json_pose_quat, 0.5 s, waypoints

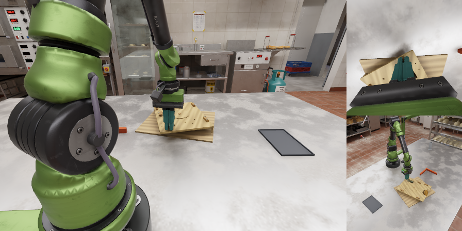R 309 -121 50, 0 0 -100, 18 98 0, 5. Camera -174 -122 314, 90 -2 -43, -3 -100 -1
{"arm": {"position": [0.309, -0.121, 0.050], "rotation": [0.001, -0.090, -0.996, -0.001], "gripper": 0.005}}

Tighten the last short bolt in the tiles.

{"arm": {"position": [0.308, -0.119, 0.049], "rotation": [0.000, -0.243, -0.970, 0.000]}}
